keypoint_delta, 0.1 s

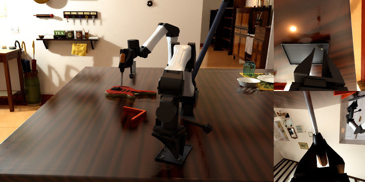R -87 326 1597, -35 5 -93, 93 5 -35, 27. L 149 476 843, -1 100 0, -61 -1 -79, 28. Camera 1262, 0 28 96, 100 -1 0

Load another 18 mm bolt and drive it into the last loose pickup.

R500500500510501496490499504 L497503501503500503498500496
